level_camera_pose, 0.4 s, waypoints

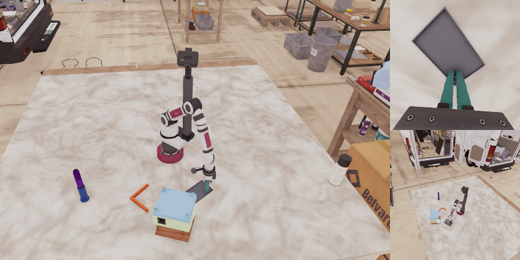R 110 1277 1063, 0 100 0, 3 0 100, 6. Camera 1292, 2 63 78, 100 -3 0
R528819516500600500503500600006

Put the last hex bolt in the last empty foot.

R527811510496600496496504600000
